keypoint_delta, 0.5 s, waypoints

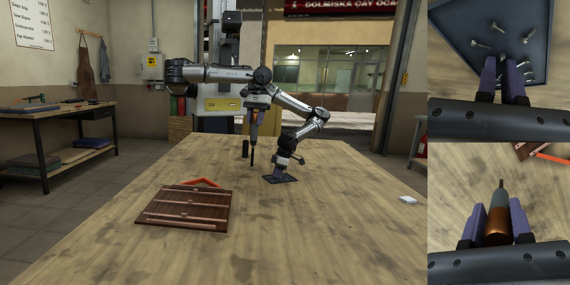R 165 157 957, -11 98 -17, -87 -1 50, 30. L 326 454 1147, -20 98 4, -19 0 -98, 12. Base. Camera 1235, 1 25 97, 100 -2 0

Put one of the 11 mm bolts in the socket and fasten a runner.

R500499500474500515526500485 L500501500502500511498500488 B500500500
